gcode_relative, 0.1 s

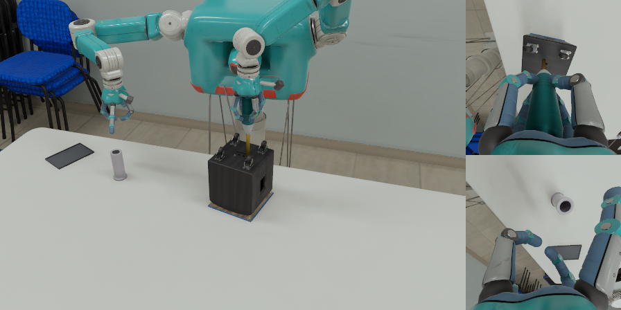R 340 -391 950, 0 -1 -100, 20 -98 1, 11, tips 0 -12 111, 96 0 108, 0 12 111, -94 0 110. L 440 66 1066, 1 0 -100, 79 62 1, 26, tips 0 20 122, 20 0 122, 0 -20 122, -21 0 122. Base. Camera 1589 264 1693, -82 -17 -55, -20 98 -1

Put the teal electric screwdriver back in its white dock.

T1 G91 G1 X0.0 Y0.0 Z0.0 A0.0 B0.0 C0.0 S11.2
T2 G91 G1 X0.0 Y0.0 Z0.0 A0.0 B0.0 C0.0 S11.3
